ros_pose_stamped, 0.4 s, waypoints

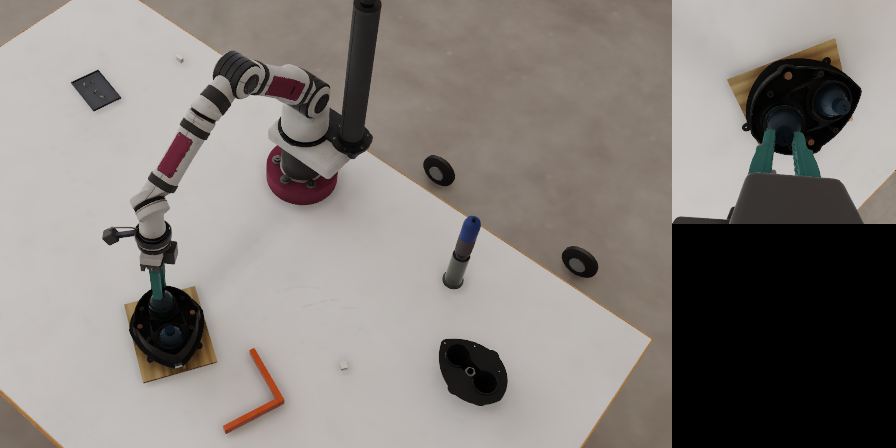R 478 22 121, 13 8 -99, 83 53 15, 18. Camera 989 764 1655, -47 -31 -83, -63 78 6
pose: {position: {x: 0.4778, y: 0.0218, z: 0.1206}, orientation: {x: 0.478, y: 0.875, z: 0.067, w: 0.037}}
gripper: {position: 0.0182}

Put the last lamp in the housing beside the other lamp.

pose: {position: {x: 0.4770, y: 0.0214, z: 0.1127}, orientation: {x: 0.479, y: 0.875, z: 0.067, w: 0.032}}
gripper: {position: 0.0005}
